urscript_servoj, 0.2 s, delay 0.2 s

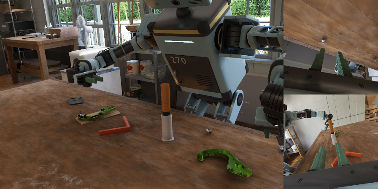R joints 70 60 -47 91 -22 67 -92, 497 -229 943, 0 100 0, 100 0 -1, 26. L joints 133 68 -127 71 -64 103 17, 385 543 838, -56 -22 -80, 34 -94 3, 31. Torso joints 366. Base. Camera 1250 856 1264, -66 -69 -30, -71 70 -7
servoj([1.2162, 1.0511, -0.8186, 1.5965, -0.3776, 1.1752, -1.6135]) # right
rq_move(195) # right
servoj([2.3181, 1.1936, -2.2175, 1.2403, -1.1144, 1.7940, 0.2910]) # left
rq_move(184) # left
set_torso([0.366])
set_base([0.000, 0.000, 0.0000])

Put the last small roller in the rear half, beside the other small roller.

servoj([1.2249, 1.0554, -0.8157, 1.6033, -0.3779, 1.1732, -1.6055]) # right
rq_move(196) # right
servoj([2.2952, 1.3168, -2.2064, 1.3313, -1.1937, 1.7820, 0.3218]) # left
set_torso([0.363])
